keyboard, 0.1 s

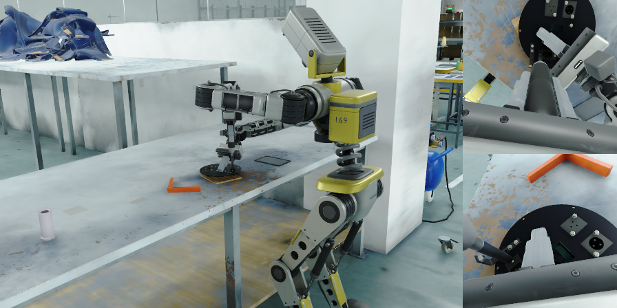R -62 606 1919, -41 57 -71, -87 0 50, 0. L -11 471 1915, 1 100 0, 14 0 99, 30. Base. Camera 649, -1 27 96, 100 3 0

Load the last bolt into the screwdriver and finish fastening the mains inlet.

L> d2 x10
